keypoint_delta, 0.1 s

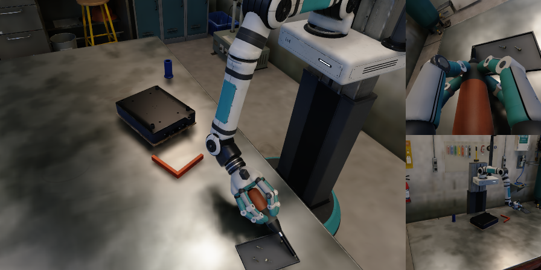R 199 715 493, 53 39 -75, -37 90 21, 31, tips 0 -21 146, 21 -5 145, 13 20 146, -14 21 145, -23 -6 146. Base. Camera 773, 2 65 76, 100 -2 0

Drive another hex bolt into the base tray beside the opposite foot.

R503499498501520511498486493t499515492i478513485m479473476r521473477l526515482 B500500500
